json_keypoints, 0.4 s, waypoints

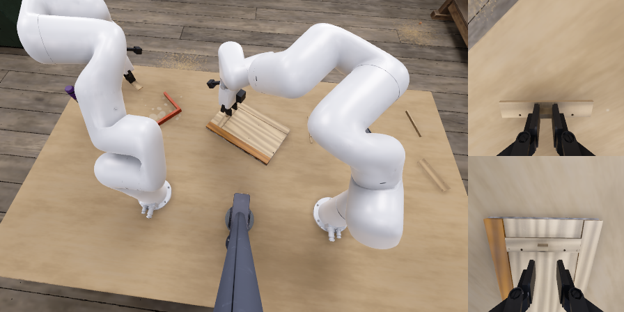R 435 83 82, 0 0 -100, 89 -46 0, 30. L 566 573 69, 1 0 -100, -60 -80 0, 17. Camera -100 7 785, 41 5 -91, 12 -99 0
{"right": {"points": [435.0, 82.2, 202.0, 412.7, 94.2, 82.1, 457.1, 71.4, 81.9]}, "left": {"points": [565.0, 573.3, 188.8, 555.0, 558.4, 68.7, 576.9, 588.0, 68.9]}}

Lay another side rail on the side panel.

{"right": {"points": [434.5, -74.6, 220.2, 417.3, -64.2, 100.3, 450.3, -84.8, 100.1]}, "left": {"points": [512.3, 426.7, 207.1, 509.5, 417.3, 87.1, 515.7, 436.3, 87.1]}}
